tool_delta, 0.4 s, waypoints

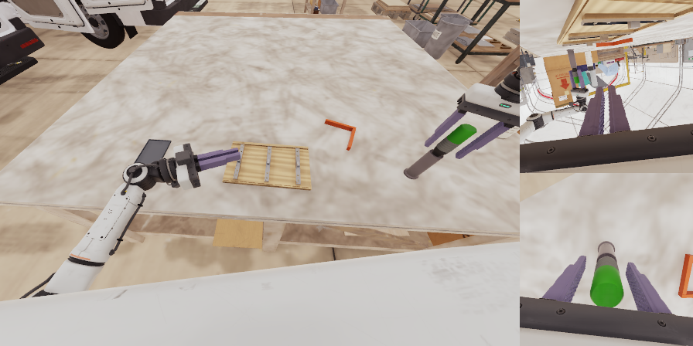R 552 383 355, -2 100 -2, -81 0 58, 70. L -74 400 343, 93 6 36, -36 0 93, 8. Base. Camera 525, 0 82 57, 100 0 0

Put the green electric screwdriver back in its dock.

R502501488500500500500 L500500500500500500501 B500500500
